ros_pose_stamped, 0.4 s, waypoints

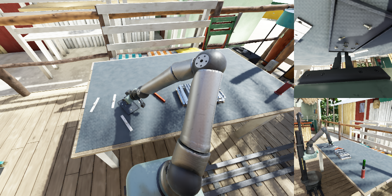R 567 186 28, 49 55 -68, -75 66 0, 11. Base. Camera 10 134 629, 66 -14 -74, -20 -98 0
pose: {position: {x: 0.5669, y: 0.1859, z: 0.0285}, orientation: {x: -0.376, y: 0.836, z: 0.165, w: 0.365}}
gripper: {position: 0.0109}
base: {forward: 0.0000, left: 0.0000, turn_left: 0.000}

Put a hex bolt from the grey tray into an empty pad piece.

pose: {position: {x: 0.5671, y: 0.1857, z: 0.0281}, orientation: {x: -0.371, y: 0.828, z: 0.175, w: 0.383}}
base: {forward: 0.0001, left: 0.0008, turn_left: 0.000}
